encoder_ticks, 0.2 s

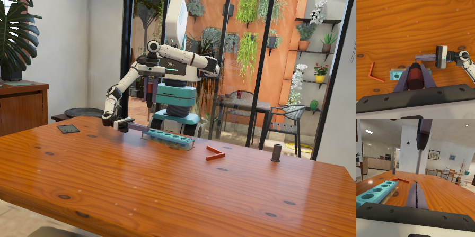R joints 40 23 -59 60 -31 56 -111, 520 42 104, 9 100 0, 100 -9 0, 3. L joints 97 13 -81 71 -86 103 61, 518 50 269, -1 0 -100, 2 -100 0, 34. Torso joints 358. Base. Camera 1725 634 500, -92 -32 -23, -35 93 10
2498,2309,1382,2731,1695,2685,790,3,3154,2193,1124,2855,1066,3216,2739,34,358,0,0,2048

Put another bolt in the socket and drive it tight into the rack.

2497,2310,1382,2732,1695,2685,790,5,3145,2190,1119,2855,1060,3206,2739,0,358,0,0,2048
